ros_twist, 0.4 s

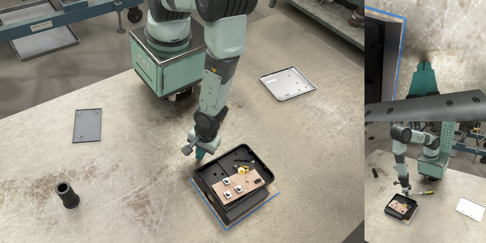R 348 -117 23, 0 0 -100, -92 -40 0, 2. Camera 662 -489 829, -46 40 -80, 57 82 8

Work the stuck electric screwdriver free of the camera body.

twist: {linear: {x: 0.008, y: -0.005, z: 0.001}, angular: {x: 0.00, y: 0.00, z: 0.31}}
gripper: {position: 0.000}
